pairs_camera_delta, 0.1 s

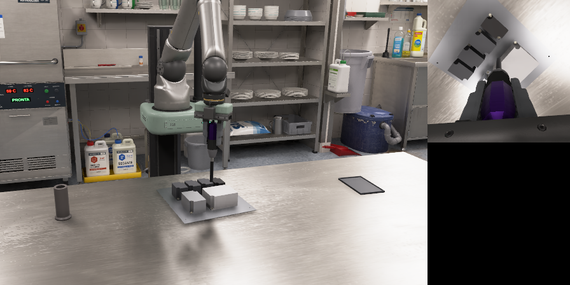R -4 -5 1383, -3 97 26, 94 12 -33, 31. Base. Camera 595, 2 -96 -29

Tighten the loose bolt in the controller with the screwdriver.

position x=+37 y=-3 z=+13 rotation rx=-2.2 ry=-0.2 rz=+0.5 grip=-31
